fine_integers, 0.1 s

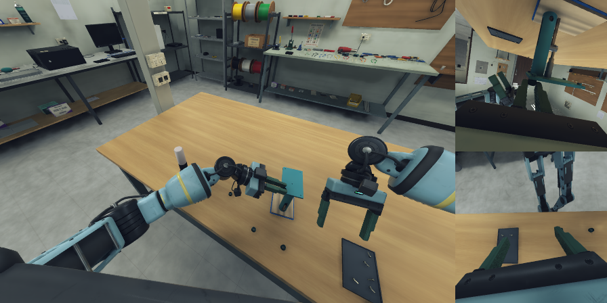R 356 -275 180, -60 12 -79, 21 98 -1, 92. L 479 -144 157, -9 -96 -26, 100 -10 0, 15. Base. Camera 174 9 602, 72 8 -69, 11 -99 0
35646,-27451,18002,-2716,-24660,-793,9177,47876,-14440,15715,14791,13397,-11333,1541,0,0,0

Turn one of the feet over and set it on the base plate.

35627,-27450,17980,-2717,-24659,-792,9177,47885,-14437,15523,14796,13391,-11328,0,26,15,-1
